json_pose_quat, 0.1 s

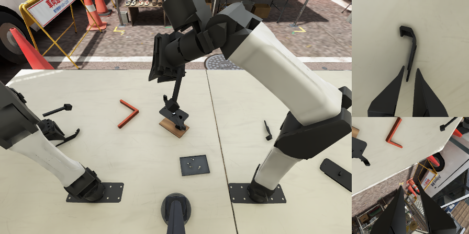R 291 62 343, 49 61 -62, -35 79 50, 27. L 281 503 38, -7 -5 -100, -81 -58 9, 22. Camera -85 0 639, 62 0 -78, 0 -100 0
{"right": {"position": [0.291, 0.062, 0.343], "rotation": [0.307, -0.091, 0.895, 0.310], "gripper": 0.027}, "left": {"position": [0.281, 0.503, 0.038], "rotation": [0.039, 0.889, -0.457, -0.018], "gripper": 0.022}}

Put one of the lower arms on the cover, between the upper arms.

{}
